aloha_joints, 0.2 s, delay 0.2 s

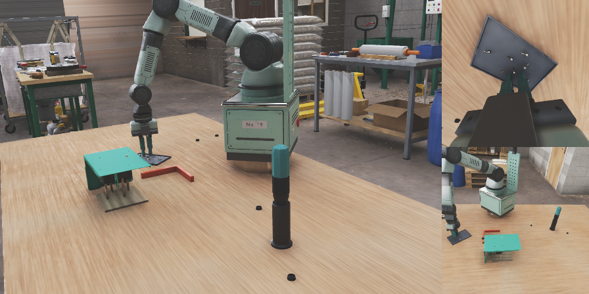R joints 9 59 15 108 -42 19 -84, 446 -6 20, -1 0 -100, 83 56 0, 14. Camera -294 1335 479, 30 -91 -29, -95 -30 -5
[0.160, 1.021, 0.266, 1.883, -0.736, 0.338, -1.471, 0.15]

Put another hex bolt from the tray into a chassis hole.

[0.155, 1.035, 0.258, 1.877, -0.740, 0.330, -1.468, 0.11]
